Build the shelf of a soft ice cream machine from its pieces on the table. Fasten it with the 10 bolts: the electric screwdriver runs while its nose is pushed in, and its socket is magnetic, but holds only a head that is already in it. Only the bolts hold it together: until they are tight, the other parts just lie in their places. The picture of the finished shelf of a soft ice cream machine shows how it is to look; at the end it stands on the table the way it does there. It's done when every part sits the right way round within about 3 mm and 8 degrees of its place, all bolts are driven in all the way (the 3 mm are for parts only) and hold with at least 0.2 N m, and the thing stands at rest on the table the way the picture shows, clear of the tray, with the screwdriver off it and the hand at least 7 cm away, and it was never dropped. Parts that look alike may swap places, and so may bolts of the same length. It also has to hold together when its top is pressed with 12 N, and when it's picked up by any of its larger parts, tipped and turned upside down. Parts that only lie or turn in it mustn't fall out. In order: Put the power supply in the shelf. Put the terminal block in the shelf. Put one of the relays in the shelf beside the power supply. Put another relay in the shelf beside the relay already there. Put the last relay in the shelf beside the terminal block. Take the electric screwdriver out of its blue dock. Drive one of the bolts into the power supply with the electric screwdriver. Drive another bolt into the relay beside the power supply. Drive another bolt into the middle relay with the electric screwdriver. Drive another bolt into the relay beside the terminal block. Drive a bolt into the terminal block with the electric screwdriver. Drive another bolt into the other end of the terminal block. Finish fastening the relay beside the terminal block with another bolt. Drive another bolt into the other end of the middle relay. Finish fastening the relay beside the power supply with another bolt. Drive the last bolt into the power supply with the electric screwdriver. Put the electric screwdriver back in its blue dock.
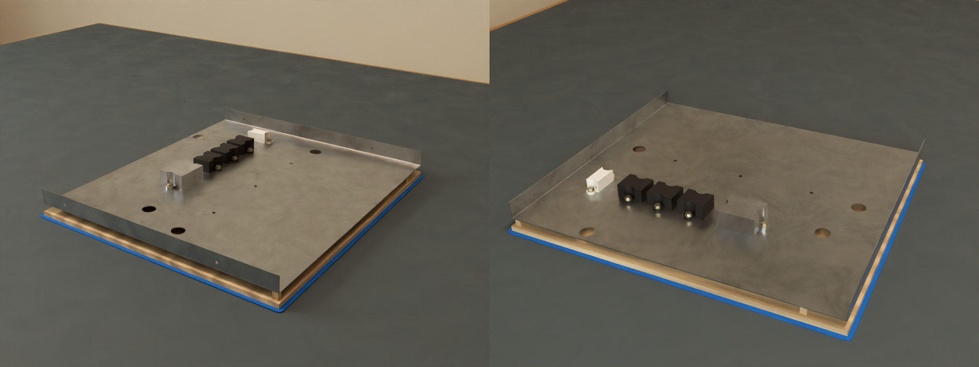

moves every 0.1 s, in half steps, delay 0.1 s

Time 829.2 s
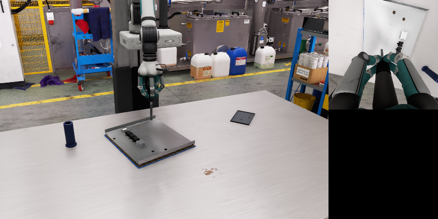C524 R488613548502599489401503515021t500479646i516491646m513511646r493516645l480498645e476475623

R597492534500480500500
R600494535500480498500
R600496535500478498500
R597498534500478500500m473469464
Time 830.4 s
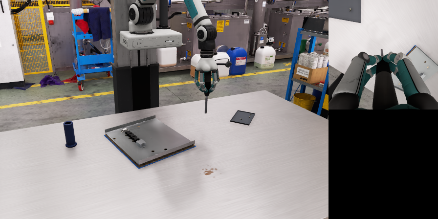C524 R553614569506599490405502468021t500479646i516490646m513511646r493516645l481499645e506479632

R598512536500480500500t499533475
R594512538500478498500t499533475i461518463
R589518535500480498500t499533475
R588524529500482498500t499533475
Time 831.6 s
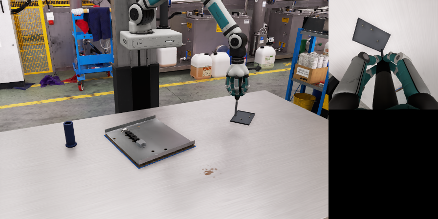C524 R590624582508599492417502444021t500479646i516490646m513511646r494517644l481499645e526494635

Rt499533475
Rt499533475l543505461
Rt499533475
Rt499533475
Rt499533475
Rt499533475
Rt499533475
Rt498533475
R498498500t498533475
R498504502502502500500t498533475
R499512504504504501500t498533475
R499520504504504501500t498533475
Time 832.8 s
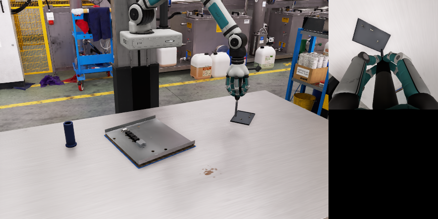C524 R590625582508599492417502444021t500479646i516490646m513511646r494517644l481499645e526494634

R499524504504502499500t498533475
R498520502t498533475r519463463
R498510502t498533475
R496506503t498533475m473469465l544505461
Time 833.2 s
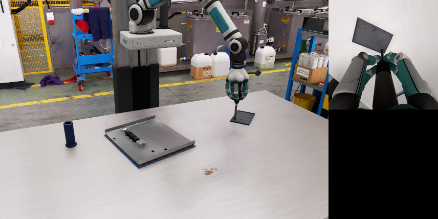C524 R590630583507600495416503446021t500479646i516490646m513511646r494517644l481499645e527498633

R496504503t498533475
Rt498533475
Rt498533475
Rt498533475
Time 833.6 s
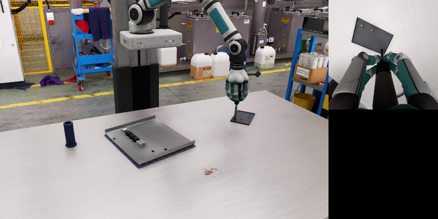C524 R590631583507600495416503446021t500479646i516490646m513510646r494517644l481499645e528499633

Rt498533475
Rt498533475i461518464
R496504501t498529480i466516471m476474472r516467470l539503469
R496510503t498524486i473515480m480479481r512472479l533502478
R494514503500502500500t498521488i477513484m483483485r510475483l529501482
R494514503t498518490i480512487m485485488r508478486l526500485
R493514505t498517491i482511488m486487490r507480488l524499486
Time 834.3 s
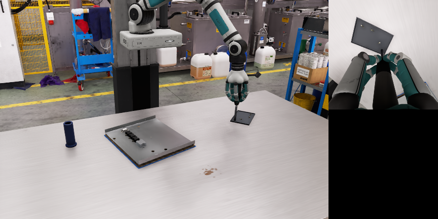C524 R590632583507600495416504447022t500479647i517490646m514511646r494517645l481499645e528499632

R495518505t498516492i484511490m488488491r506481489l523499488
Rt498515493i485510491m489489492r506482490l521499489
R495520505t500514493i483509490m486488490r506485492l518500492
Ri484509490r505485492l517500492
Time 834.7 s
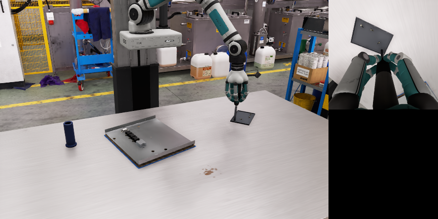C524 R590632583507600495416503447022t500479647i517491646m514512646r493517645l480498645e528500632

Rt500513494m487489491r505486493
Ri485509491l517500493
Rl516500493
hold
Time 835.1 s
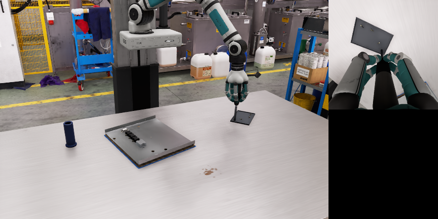C524 R590632583508600494416503447022t500479647i517491646m513512646r492517645l480498645e528500632

Rt500512494i486508492m489490492r505487494l515501493
R493522505t500506497i493504496m494495496r502494497l508500497
Rt500499500i499500500m500499500r500499500l501500500
Ri501500500m500501500r499500500l500499500
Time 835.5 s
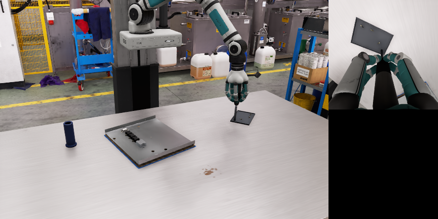C524 R590632583508600494416504447023t500479647i518491646m513512646r492518645l479499645e528500632

Rt500499500r499500500l499499500
Ri501500500m500501500r499500500
Rt500499500i501500500m500501500r499501500l499499500
Rt500495500i506499500m503505500r496504500l496497500
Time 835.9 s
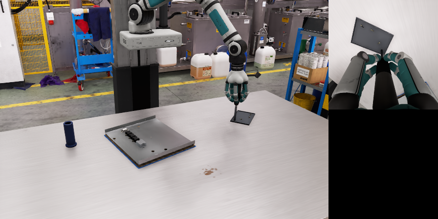C524 R590632583508600494416504447027t500477647i519490647m515514647r492519645l478498646e528500632

Ri506501500m503508500r493504501l495494501
Rt500498500m502507500r494503501l496494501
Ri502502500m500504500r497500501l499497501
Rl501499500
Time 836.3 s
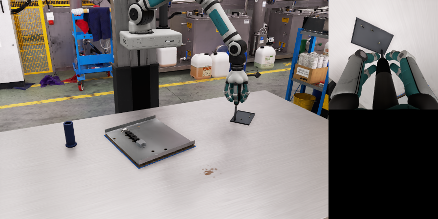C524 R590632583508600495416504447038t500473647i525491647m517520646r485522646l474493646e528500632

R493520505r499499500
hold
R493520505t500502499r499500500l500499500
R493520505t500505499i496502500m497498500r502497500l503500500
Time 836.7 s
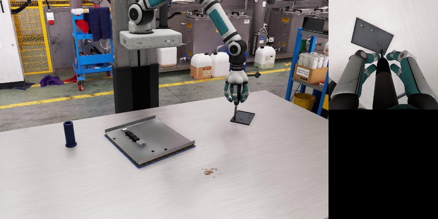C524 R590632583508600495416504447037t500473647i525491647m516521646r485521646l474492646e528500632

Rt500506499i495502499m495495500r504494500l507502500
Rt500505500i495502500m494492500r506492500l510503500
Rt500499500i495502500m497496500r503496500l505502500
Ri496502500r500500499l500500499
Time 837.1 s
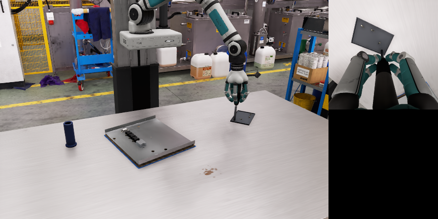C524 R590632583508600495416504447027t500478647i521493646m512517647r487517647l479493647e528499632

Rt500509496i489504494m493490493r507490493l513504493
Rt500523488i472509480m482476480r518475480l530510480
Rt500532478i460513464m475466464r525465465l542514464
Rt500533476i459513462m475465461r526465462l543514461
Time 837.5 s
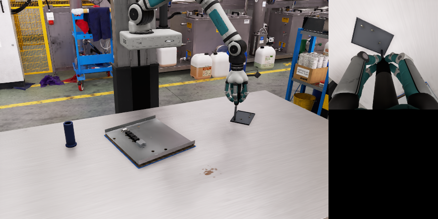C524 R590632583508600495416504447023t500479646i519494646m511515646r489516646l481494646e528500632

hold
Rm475465462
hold
R494516503
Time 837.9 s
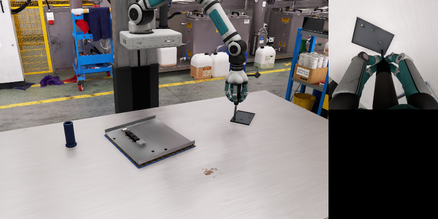C524 R590632583508600495416504447022t500480646i519495646m511515646r490516645l481494646e528500632

R494512501
R494506501
R496500501
R496488503
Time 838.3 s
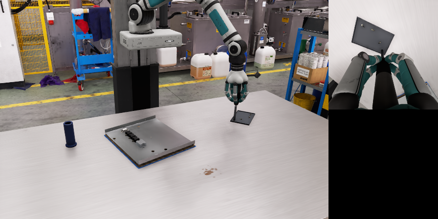C524 R590632583507600495415504447022t500480646i519494646m511515646r490515645l481494646e528499632

R496478501
R496466501r524465463
R496452501
R496454503
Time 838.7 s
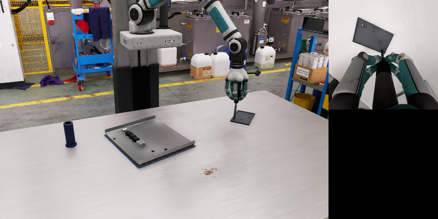C524 R590627583507600495415503447022t500480646i519494646m511515646r490516645l481495646e526495634

R496468503
R498480502
hold
hold
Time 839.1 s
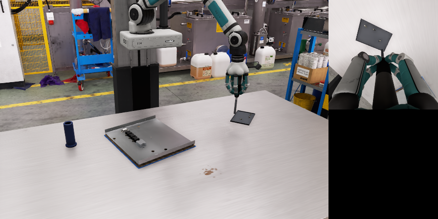C524 R590622584507600495416503447022t500480646i519494646m511515646r490516645l481494646e525492635

hold
hold
Rm474466462l542512462
hold
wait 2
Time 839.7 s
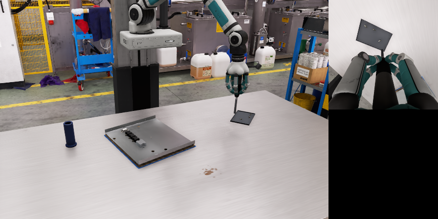C524 R590622584507600495416503447022t500480646i519495646m511515646r489515645l481494646e525492635

Rl541513462
hold
R494496501
R485492497500502500500
R470486491500506500500
R444484480500512500500
R420484472500518500500
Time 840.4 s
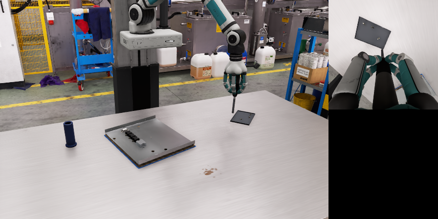C524 R586620582507600495414503449022t500480646i519495646m511515646r489515645l481494646e523491635

R403486466500520500500
R399490467500520500500
R397492469500522500500
R397492469500522500500
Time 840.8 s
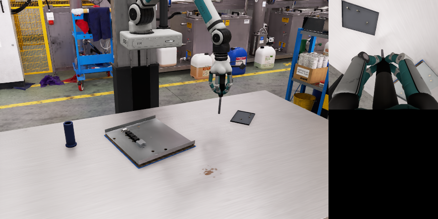C524 R566618575507600494407504462022t500480646i519495646m511515646r489515645l481494646e514484632

R397494467500520500500
R398496463500520500500m475465462
R398494465500522502500
R397494467500522502500
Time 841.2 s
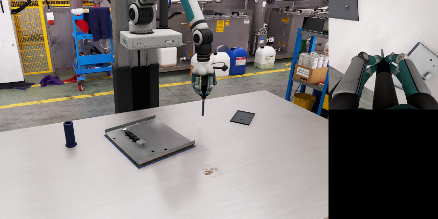C524 R544618567506600493403504478022t500480646i519495646m511515646r489515645l481494646e504480629

R399494467498520500500
R396498466498520500500
R399498469500522500500
R401494471500522500500
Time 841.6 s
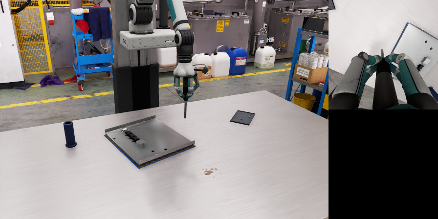C524 R520618559505600492400504495022t500480646i519495646m511515646r490515645l482494646e491477625

R403490468500522500500
R401490469500522502500
R399492469500520502500
R399494469500520500500
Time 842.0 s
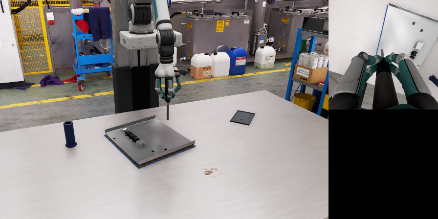C524 R499616553503600492401504511022t500480646i519495646m511515646r490515645l482494646e481476622

R399498469500522500500
R401500467498522500500
R400500465498522502500r525466463
R400502465500520502500
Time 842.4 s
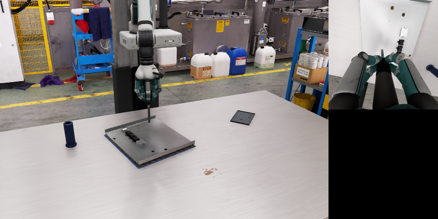C524 R480617546503600491403505525022t500480646i519495646m511515646r490515645l482494646e474478620

R404508464500520500500
R413512467500518500500
R437510477498514500500
R461506489498508502500
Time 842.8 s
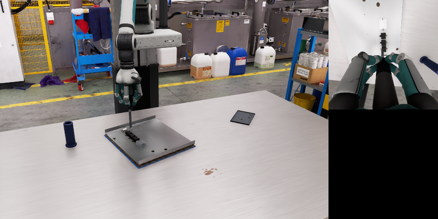C524 R459620538501600491408505539022t500480646i519495646m511515646r490515645l482494646e463483614

R485500497
hold
R500496502
hold
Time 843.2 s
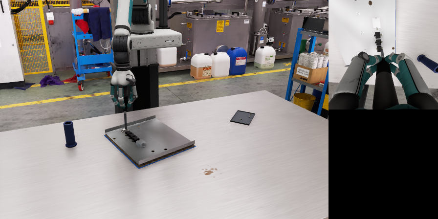C524 R457620537500600491409504540022t500480646i519495646m511515646r490515645l482494646e462484614

hold
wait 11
R498506500
R494516499500500498500
R494522501
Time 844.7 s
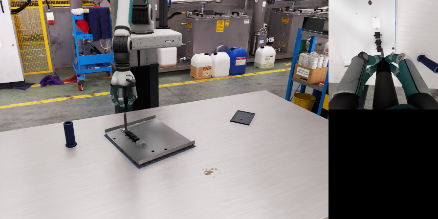C524 R457621537500600491409504540022t500480646i519495646m511515646r490515645l482494646e462484613

R496520503
R501516504
R503512504
R502510502
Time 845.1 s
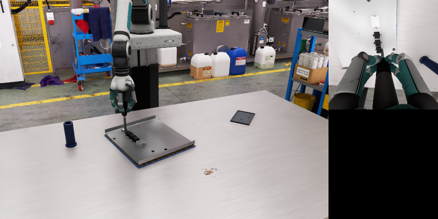C524 R457626538501600491409505540022t500480646i519495646m511515646r490515645l482494646e461488611

R498510502
R498508502
R498508502t500532477
R498510502m476465462
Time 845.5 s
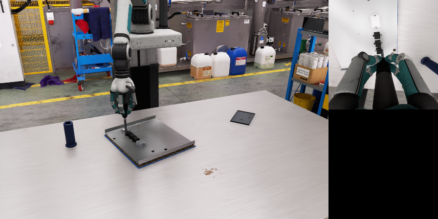C524 R457628538501600491409505540022t500480646i519495646m511515646r490515645l482494646e461489610

R498510502
R498508502r523465463
Ri460516462m472468462r520464464l542507463
R496498501i461520461m468471462r515462465l542501464
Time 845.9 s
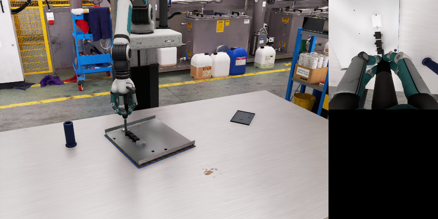C524 R457629538502600492408505539022t500480646i517489646m517511646r496517644l482500645e461490609

R496490501i461521461m467471462l542500464
R496476501t501532476i461520461
R496464501t501532476
R496452501t501532476i461520461r517463464l543503462
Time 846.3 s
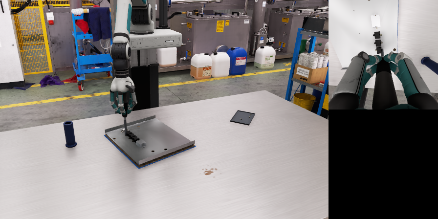C524 R456626537502600491409505540022t500480646i518491646m514513646r493516645l482497646e461488610

R499458504t501532476m470470462l543502462
R501474504t501532476r517462464
Rt501532476i461520461m470470462
Rt501532476
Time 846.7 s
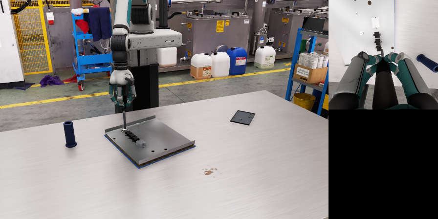C524 R456619538501600491409505540022t500479646i518492646m513513646r492516645l481496646e461484614

Rt501532476l544502461
R500496502t501532476
Rt501532476i462520461
Rt501532476i462520462
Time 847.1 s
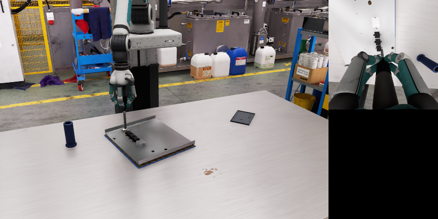C524 R456619537501600491409505540022t500479646i518493646m512514646r491515645l481495646e461484614

Rt501532476m471470463
Rt501532476r518463464
Rt501533476l544505461
Rt501532476i463514464m478467464r525466463l544511460
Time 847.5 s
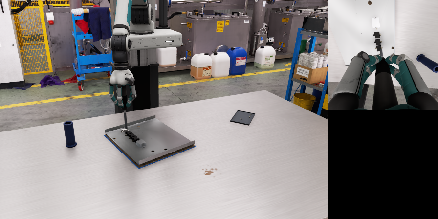C524 R456619537501600491409505540022t500479646i517499645m505517645r484512645l481489647e461484614

Rt501532476i465509467m483465466r530469463l543517460
Ri469500474m488465468r534471463l542524460
Ri470493478m491463468r536474464l539529460
Ri470492478m491462468r537474464l538530460
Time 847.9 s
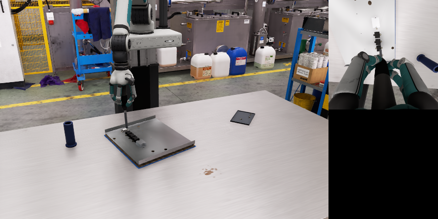C524 R456619537501600491409505540024t500480645i513509641m499518644r479508645l483485646e461484614

Ri468490477m491462468r537474463l538531459
Ri467489476m491461467r537474462l538531459
Rt499532476i466488475l538531459
Rt499533476i465488475m489461466r536473462l538531459
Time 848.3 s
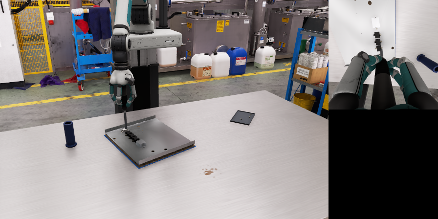C524 R456619537501600491409505540023t500479646i515506642m503517645r483511645l482487646e461484614

Rt499533475i463488473
Rt499533475i460492470m484462464l539526457
Rt499533475i458494469m480464463r528469462l539522458
Rt499533475r526468463l539521459
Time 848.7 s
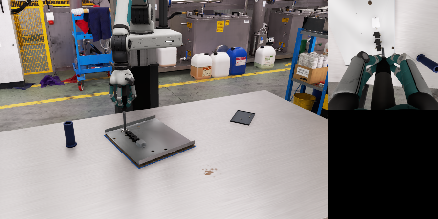C524 R456619537501600491409505540022t500479646i520498644m512514646r492515645l482495646e461484614

Ri456496469m477466464
Rt499533475i456495469
Rt499533475
Rt499533475i456494469m477466464
Rt499533475
Rt499533475
Ri456494469l539520458
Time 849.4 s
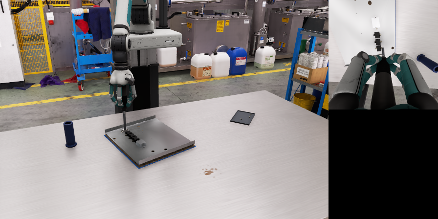C524 R456619537501600491409505540022t500479646i520498644m512514646r492515645l482495646e461484614

Ri456493469
Rm476467465r525469464
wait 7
Ri456493470
hold
hold
Rm475467465l540520458
hold
hold
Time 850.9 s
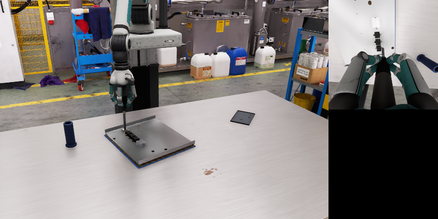C524 R456619537501600491409505540022t500479646i520498644m512514646r491515645l482495646e461484614

Rr525468463
Rm475467464l540520457
hold
hold
hold
hold
Rt500534474
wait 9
Rt501534474
Rt501534474
Rt501534474
Rt501534474m474468464
Rt501534474
Rt501534474
